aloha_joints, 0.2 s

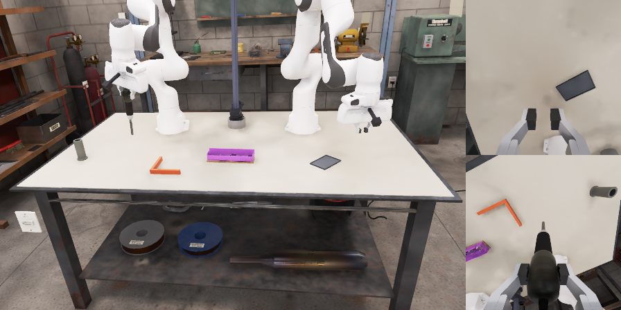R joints 9 -17 -8 137 -12 67 -150, 486 -379 325, -10 -15 -98, -38 -91 18, 35. L joints -32 3 7 142 -1 35 -11, 489 559 169, -1 0 -100, 23 -97 0, 18. Camera 1770 240 674, -89 -14 -43, -13 99 -5
[-0.566, 0.054, 0.130, 2.482, -0.015, 0.607, -0.198, 0.22, 0.165, -0.297, -0.143, 2.391, -0.201, 1.162, -2.616, 0.44]

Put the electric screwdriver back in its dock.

[-0.566, 0.054, 0.130, 2.482, -0.017, 0.607, -0.196, 0.22, 0.119, -0.308, -0.213, 2.393, -0.219, 1.136, -2.692, 0.00]
